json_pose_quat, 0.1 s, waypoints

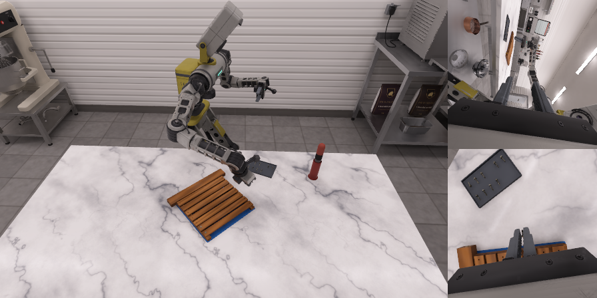R 414 -501 61, 18 35 -92, 87 -50 -1, 6. L 309 142 140, 0 -100 1, 0 1 100, 40. Base. Camera 585 -1324 987, -25 72 -65, 95 31 -1
{"right": {"position": [0.414, -0.501, 0.061], "rotation": [0.106, -0.848, -0.491, -0.170], "gripper": 0.006}, "left": {"position": [0.309, 0.142, 0.140], "rotation": [0.710, 0.704, -0.002, 0.000], "gripper": 0.040}, "base": [0.000, 0.000, 0.000]}

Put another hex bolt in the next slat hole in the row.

{"right": {"position": [0.360, -0.593, 0.061], "rotation": [0.021, -0.895, -0.445, -0.027], "gripper": 0.000}, "left": {"position": [0.310, 0.142, 0.140]}, "base": [0.000, 0.000, -0.001]}
